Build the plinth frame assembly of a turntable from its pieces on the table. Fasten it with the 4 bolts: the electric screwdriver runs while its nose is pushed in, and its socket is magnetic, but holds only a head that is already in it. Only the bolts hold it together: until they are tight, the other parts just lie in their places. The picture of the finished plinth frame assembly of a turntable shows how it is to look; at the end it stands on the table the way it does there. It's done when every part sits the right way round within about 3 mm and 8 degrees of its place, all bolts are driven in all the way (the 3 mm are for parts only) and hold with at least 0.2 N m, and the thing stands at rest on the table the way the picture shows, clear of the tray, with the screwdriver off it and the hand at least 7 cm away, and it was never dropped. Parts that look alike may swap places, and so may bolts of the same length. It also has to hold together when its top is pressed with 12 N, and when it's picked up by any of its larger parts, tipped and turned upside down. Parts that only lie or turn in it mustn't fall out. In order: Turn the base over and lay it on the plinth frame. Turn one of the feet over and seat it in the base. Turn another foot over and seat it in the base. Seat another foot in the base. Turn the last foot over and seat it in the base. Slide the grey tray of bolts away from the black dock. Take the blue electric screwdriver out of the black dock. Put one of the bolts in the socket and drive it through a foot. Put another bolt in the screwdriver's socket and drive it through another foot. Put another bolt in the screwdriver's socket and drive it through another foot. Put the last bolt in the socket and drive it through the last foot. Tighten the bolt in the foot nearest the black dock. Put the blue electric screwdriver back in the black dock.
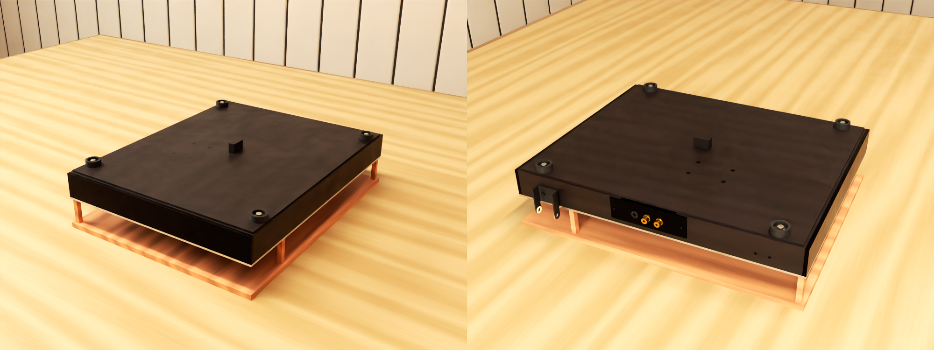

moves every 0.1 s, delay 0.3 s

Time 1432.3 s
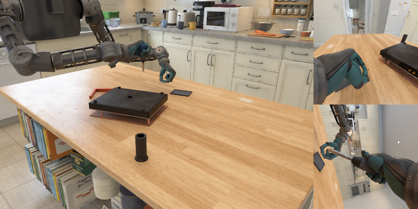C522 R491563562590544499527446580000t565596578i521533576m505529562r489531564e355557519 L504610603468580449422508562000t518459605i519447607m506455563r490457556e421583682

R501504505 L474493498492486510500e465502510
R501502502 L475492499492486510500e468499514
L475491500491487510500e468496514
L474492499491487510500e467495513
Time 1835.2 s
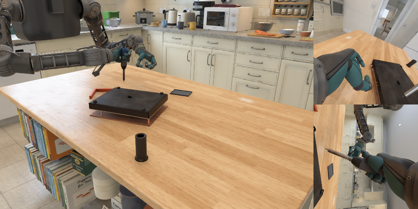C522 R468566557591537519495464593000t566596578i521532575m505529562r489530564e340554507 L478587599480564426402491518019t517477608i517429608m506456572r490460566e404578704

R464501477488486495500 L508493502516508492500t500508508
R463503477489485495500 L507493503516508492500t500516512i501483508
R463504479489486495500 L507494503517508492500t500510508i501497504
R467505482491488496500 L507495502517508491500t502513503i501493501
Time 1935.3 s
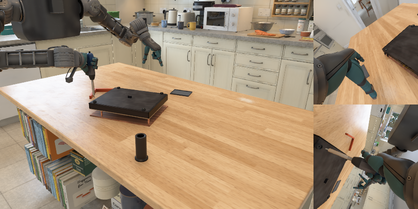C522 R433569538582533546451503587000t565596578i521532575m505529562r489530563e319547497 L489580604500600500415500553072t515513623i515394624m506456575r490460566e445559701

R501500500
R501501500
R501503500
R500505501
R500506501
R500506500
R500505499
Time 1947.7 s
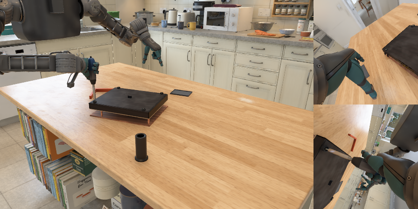C522 R434575538582534546451503587000t565596578i521532575m505529562r489530563e319549498 L489580604500600500415500553072t515513623i515394624m506456575r490460566e445559701

hold
R500501500
hold
R500502501
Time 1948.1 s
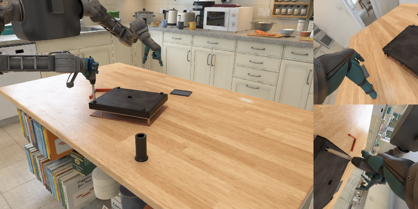C522 R433575538582533546451503587000t565596578i521532575m505529562r489530563e319549498 L489580604500600500415500553072t515513623i515394624m506456575r490460566e445559701

hold
hold
hold
hold
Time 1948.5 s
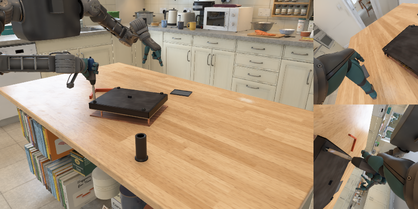C522 R433575538582533546451503587000t565596578i521532575m505529562r489530563e319549498 L489580604500600500415500553072t515513623i515394624m506456575r490460566e445559701

hold
hold
hold
hold
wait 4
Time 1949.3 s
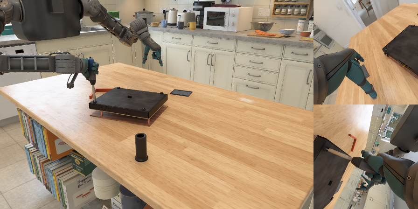C522 R433575538582533546451503587000t565596578i521532575m505529562r489530563e319549498 L489580604500600500415500553072t515513623i515394624m506456575r490460566e445559701

R501499499
hold
R502499498
hold
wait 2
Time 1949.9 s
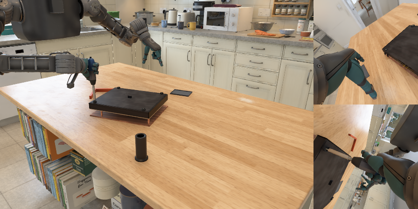C522 R434575538582533546451503587000t565596578i521532575m505529562r489530563e319549498 L489580604500600500415500553072t515513623i515394624m506456575r490460566e445559701

R500500500
R500501500
R501502500
R501502500
R500502501
R499502500
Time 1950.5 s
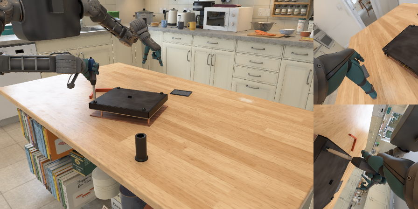C522 R434576538582533546451503587000t565596578i521532575m505529562r489530563e320549498 L489580604500600500415500553072t515513623i515394624m506456575r490460566e445559701

R499502500
R500502499
R500503500
R500499500
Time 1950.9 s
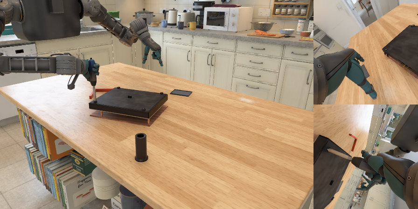C522 R434576538582533546451503587000t565596578i521532575m505529562r489530563e320550499 L489580604500600500415500553072t515513623i515394624m506456575r490460566e445559701

R499499500
hold
hold
hold
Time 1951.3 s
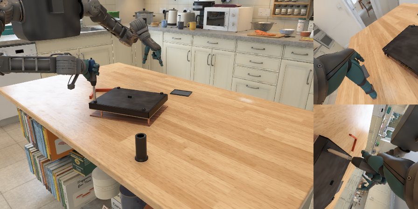C522 R434576538582534546451503587000t565596578i521532575m505529562r489530563e320550499 L489580604500600500415500553072t515513623i515394624m506456575r490460566e445559701

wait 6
R501500499
R502500500
R502500501
R501500502
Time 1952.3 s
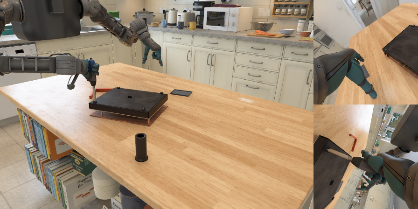C522 R434576538582533546451503587000t565596578i521532575m505529562r489530563e320550498 L489580604500600500415500553072t515513623i515394624m506456575r490460566e445559701

R499500503
R498500502
R497500499
R498500497
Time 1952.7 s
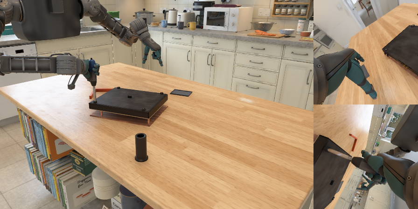C522 R434577538582534546451503587000t565596578i521532575m505529562r489530563e320550499 L489580604500600500415500553072t515513623i515394624m506456575r490460566e445559701

R500500496
R503501497
R504501500
R503500502
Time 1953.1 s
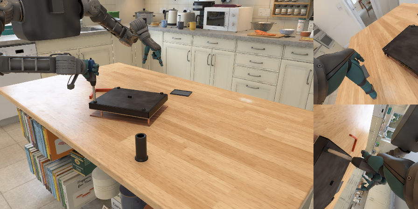C522 R434577538582533546450503587000t566596578i521532575m505529562r489530563e319550498 L489580604500600500415500553072t515513623i515394624m506456575r490460566e445559701

R500500503
R498500502
R497500501
R497500499
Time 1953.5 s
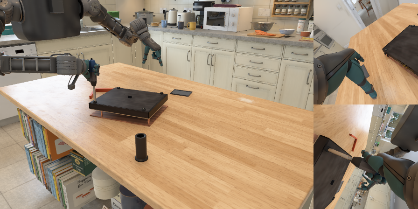C522 R434577537582534546451502587000t565597578i521532575m505529562r489530563e321550499 L489580604500600500415500553072t515513623i515394624m506456575r490460566e445559701

R499500498
hold
R501501500
hold
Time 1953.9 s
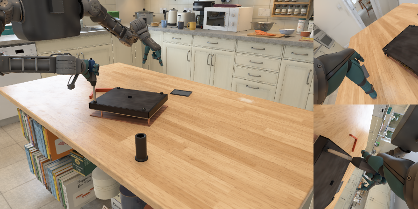C522 R434577538582533546450503587000t565596578i521532575m505529562r489530563e320550498 L489580604500600500415500553072t515513623i515394624m506456575r490460566e445559701

R500502501
R499503501
R499504501
hold
R499504500
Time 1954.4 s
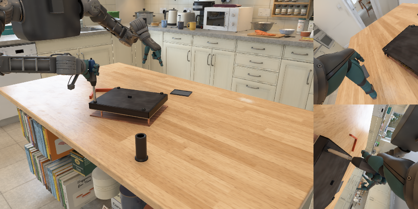C522 R434577538582534546451503587000t565596578i521532575m505529562r489530563e320550499 L489580604500600500415500553072t515513623i515394624m506456575r490460566e445559701

hold
hold
hold
hold
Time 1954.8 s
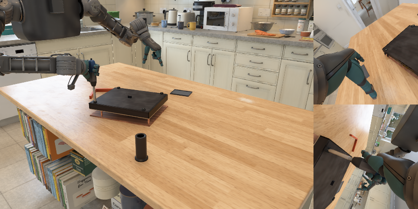C522 R434577538582534546450503587000t565596578i521532575m505529562r489530563e320550499 L489580604500600500415500553072t515513623i515394624m506456575r490460566e445559701

hold
hold
hold
hold
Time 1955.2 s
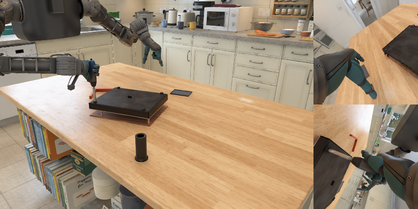C522 R434577538582534546450503587000t565596578i521532575m505529562r489530563e320550499 L489580604500600500415500553072t515513623i515394624m506456575r490460566e445559701

hold
hold
hold
hold
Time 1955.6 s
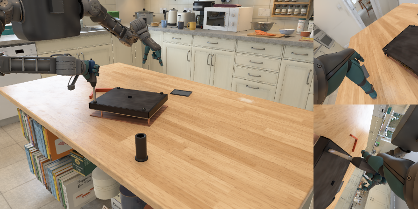C522 R434577538582534546450503587000t565596578i521532575m505529562r489530563e320550499 L489580604500600500415500553072t515513623i515394624m506456575r490460566e445559701

hold
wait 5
R500503501
R500504501
hold
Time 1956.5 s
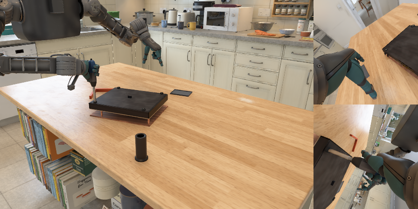C522 R434577538582534546451503587000t565596578i521532575m505529562r489530563e320550499 L489580604500600500415500553072t515513623i515394624m506456575r490460566e445559701

R500504500
hold
R500504500
R499504500
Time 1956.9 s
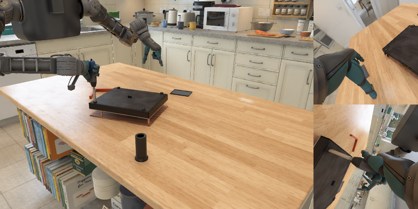C522 R434578538582534546451503587000t565596578i521532575m505529562r489530563e320550499 L489580604500600500415500553072t515513623i515394624m506456575r490460566e445559701

R499504500
R500504500
R500504500
hold
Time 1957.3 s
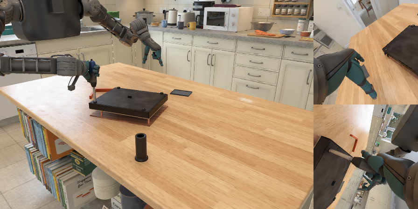C522 R434578538582534546451503587000t565597578i521532575m505529562r489530563e320550499 L489580604500600500415500553072t515513623i515394624m506456575r490460566e445559701

R499504500
hold
hold
R500504500
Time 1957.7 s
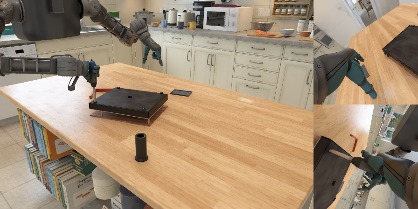C522 R434578537582534546451503587000t565597578i521532575m505529562r489530563e320550499 L489580604500600500415500553072t515513623i515394624m506456575r490460566e445559701

hold
hold
hold
hold
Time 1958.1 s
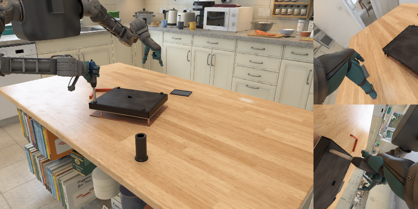C522 R434578537582534546451502587000t565597578i521532575m505529562r489530563e320550499 L489580604500600500415500553072t515513623i515394624m506456575r490460566e445559701

hold
R499504501
hold
hold
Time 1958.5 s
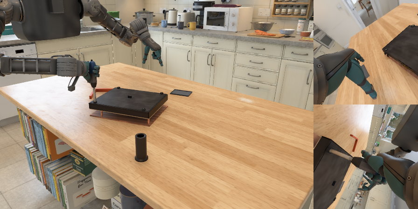C522 R434578537582534546451502587000t565597578i521532575m505529562r489530563e320550499 L489580604500600500415500553072t515513623i515394624m506456575r490460566e445559701

R500504500
hold
hold
R499504500
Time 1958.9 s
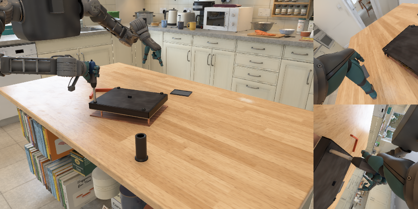C522 R434579538582534546451503587000t565597578i521532575m505529562r489530563e320550499 L489580604500600500415500553072t515513623i515394624m506456575r490460566e445559701

hold
R499504501
hold
hold
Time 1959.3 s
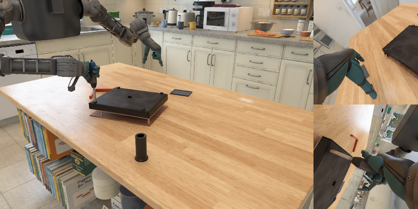C522 R434579537582534546451503587000t565597578i521532575m505529562r489530563e320550499 L489580604500600500415500553072t515513623i515394624m506456575r490460566e445559701

Rr500502495
hold
hold
hold
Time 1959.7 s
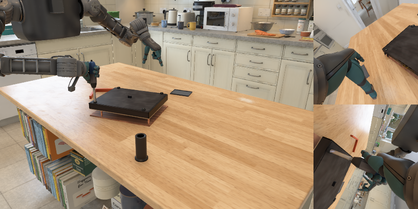C522 R434579538582534546450503586000t566596578i521532576m505529563r489530564e321550499 L489580604500600500415500553072t515513623i515394624m506456575r490460566e445559701

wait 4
R500502500
R500500500
R500498500
R499498500
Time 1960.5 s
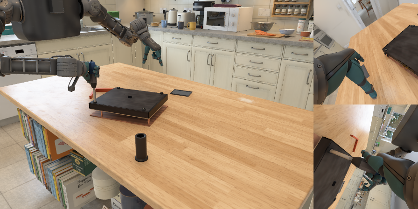C522 R434579538582534546450503587000t565596578i521532576m505529562r488530563e320550499 L489580604500600500415500553072t515513623i515394624m506456575r490460566e445559701

R499496500
R499493500
R500487500
R500483500
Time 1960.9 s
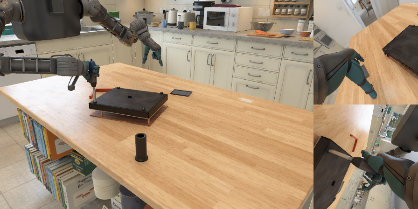C522 R434578538582534546450503587000t565596578i521532576m505529562r488530563e320550499 L489580604500600500415500553072t515513623i515394624m506456575r490460566e445559701

R500485500
R500489500
R501493501
hold
